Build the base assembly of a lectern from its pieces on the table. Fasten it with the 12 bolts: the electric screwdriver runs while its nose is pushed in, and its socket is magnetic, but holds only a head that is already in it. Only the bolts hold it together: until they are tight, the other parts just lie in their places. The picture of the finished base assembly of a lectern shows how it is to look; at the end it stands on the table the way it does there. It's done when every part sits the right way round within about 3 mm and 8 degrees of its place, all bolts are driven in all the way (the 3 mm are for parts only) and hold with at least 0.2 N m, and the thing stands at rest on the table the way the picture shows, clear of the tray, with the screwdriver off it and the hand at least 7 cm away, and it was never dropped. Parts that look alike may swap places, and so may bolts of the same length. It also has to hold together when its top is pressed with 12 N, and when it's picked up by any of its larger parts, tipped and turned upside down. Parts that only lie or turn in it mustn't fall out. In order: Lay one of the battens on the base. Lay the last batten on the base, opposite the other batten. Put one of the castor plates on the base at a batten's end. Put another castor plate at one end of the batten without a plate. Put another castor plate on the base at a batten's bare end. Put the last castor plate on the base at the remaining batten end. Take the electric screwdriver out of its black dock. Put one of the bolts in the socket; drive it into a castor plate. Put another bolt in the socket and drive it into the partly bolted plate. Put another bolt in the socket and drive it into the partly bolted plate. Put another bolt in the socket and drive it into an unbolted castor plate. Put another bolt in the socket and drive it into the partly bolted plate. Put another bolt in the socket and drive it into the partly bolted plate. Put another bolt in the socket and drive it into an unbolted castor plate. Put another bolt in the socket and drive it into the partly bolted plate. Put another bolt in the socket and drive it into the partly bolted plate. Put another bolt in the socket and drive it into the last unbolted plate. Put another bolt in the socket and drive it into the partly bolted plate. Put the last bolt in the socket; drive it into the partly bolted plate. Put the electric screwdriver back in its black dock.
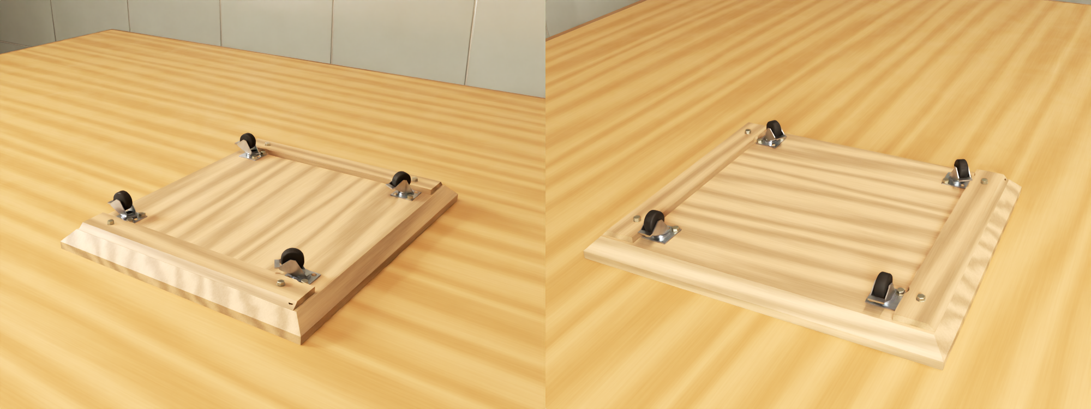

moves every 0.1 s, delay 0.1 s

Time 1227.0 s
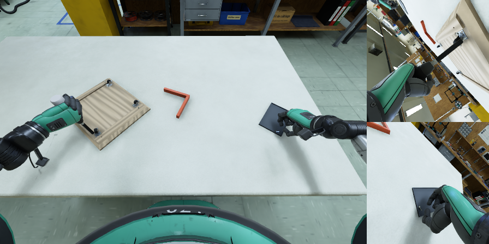C557 R596634328498600508480492598001t517535606i518559608m506543574r490540566l478539560e607579217 L405599336474510596404488475000t535436602i520461566m505463567r490467562l478468559e384566205 E500552

hold
hold
R500500500
Lr499491494l500490489e505506497
hold
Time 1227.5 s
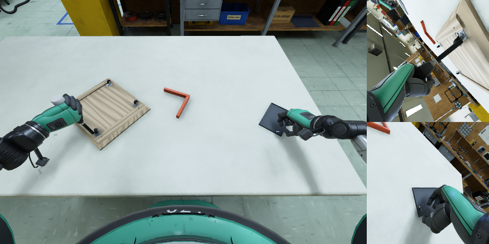C557 R596634328498600508480492598001t517535606i518559608m506543574r490540566l478539560e607579217 L405599336474510596404488475000t535436602i520461566m505463567r490467562l478468559e384566204 E500552

hold
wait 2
L500499499
L500497499
L501495500r500492494
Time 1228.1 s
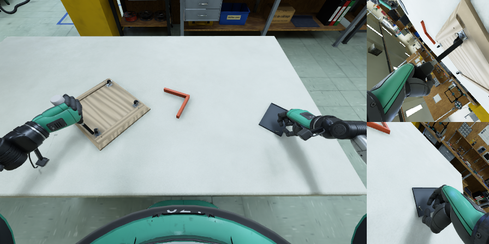C557 R596634328498600508480492598001t517535606i518559608m506543574r490540566l478539560e607579217 L405599336474510596404488475000t535436602i520461566m505463567r490467562l478468559e385567204 E500552

hold
hold
hold
hold
hold
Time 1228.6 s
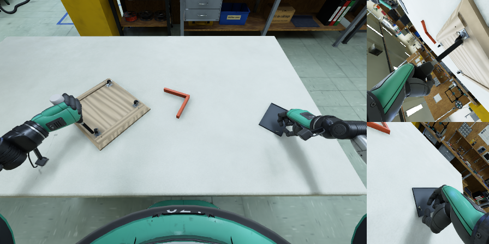C557 R596634328498600508480492598001t517535606i518559608m506543574r490540566l478539560e607579217 L405598336474509596404488475000t535436602i520461566m505463567r491467562l478468559e385567204 E500552

Lr499492494
L499500499
L499500498
L499500498
L500500499
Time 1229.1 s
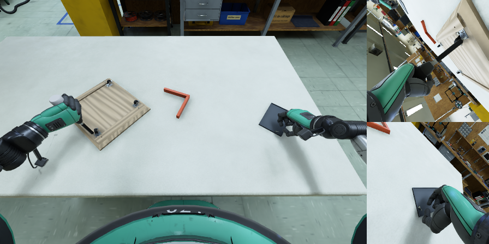C557 R596634328498600508480492598001t517535606i518559608m506543574r490540566l478539560e607579217 L405598335474509596404488475000t535436602i520461566m505463567r491467562l478468559e385567203 E500552

L500501499r498492494l499490489
L500501500
L500501500
hold
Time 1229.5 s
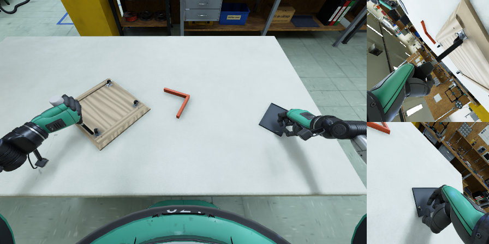C557 R596634328498600508480492598001t517535606i518559608m506543574r490540566l478539560e607579217 L405599335474509596404488475000t535436602i520461566m505463567r490467562l478468559e385567203 E500552

L501500499
L501500500
L501501501
L500501502r499491494
